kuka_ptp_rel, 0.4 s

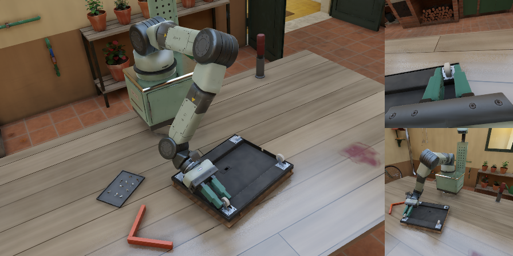R joints -11 76 -31 117 -21 -83 -153, 544 -93 64, 88 21 -42, 23 -97 -1, 24. Camera 1191 -469 869, -73 35 -58, 48 87 -9

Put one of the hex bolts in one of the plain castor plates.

PTP_REL {A1 2.41, A2 -7.64, A3 -1.42, A4 9.09, A5 -6.04, A6 5.74, A7 9.65}
GRIP(25.2)
